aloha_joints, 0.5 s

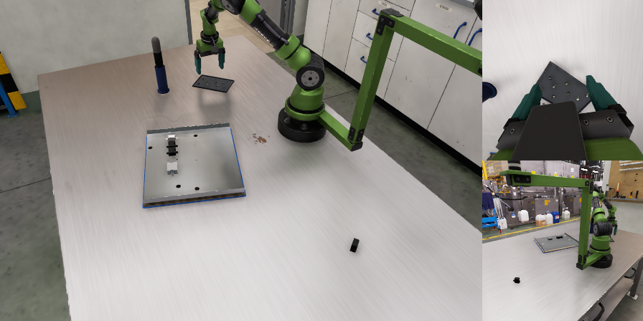R joints 34 46 -50 97 26 59 -26, 159 -448 56, 0 -13 -99, -100 -1 0, 90. Camera 634 802 752, -33 -66 -67, -90 44 0
[0.591, 0.794, -0.876, 1.690, 0.457, 1.028, -0.449, 0.95]

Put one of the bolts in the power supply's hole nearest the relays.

[0.306, 0.701, -1.039, 2.031, 0.659, 0.615, -0.224, 0.95]
